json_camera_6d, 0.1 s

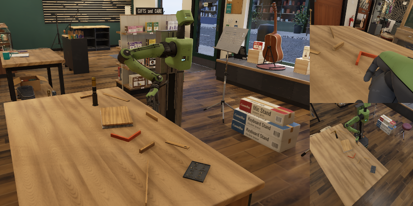R 0 30 1836, 17 98 -5, -59 6 -81, 25, tips 16 19 107, 16 75 107, 6 44 74, -10 40 66. Base. Camera 750, 1 -94 -34
{"arm": {"position": [0.000, 0.030, 1.836], "rotation": [0.791, -0.164, -0.589, -0.587, 0.063, -0.807], "gripper": 0.025, "thumb": [0.016, 0.019, 0.107], "index": [0.016, 0.075, 0.107], "middle": [0.006, 0.044, 0.074], "ring": [-0.010, 0.040, 0.066]}, "base": [0.000, 0.000, 0.000]}

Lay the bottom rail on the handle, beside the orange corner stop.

{"arm": {"position": [-0.015, 0.028, 1.844], "rotation": [0.685, -0.190, -0.704, -0.709, 0.050, -0.703], "gripper": 0.025, "thumb": [0.016, 0.020, 0.107], "index": [0.016, 0.075, 0.107], "middle": [0.006, 0.044, 0.074], "ring": [-0.010, 0.040, 0.066]}, "base": [0.000, 0.000, 0.000]}
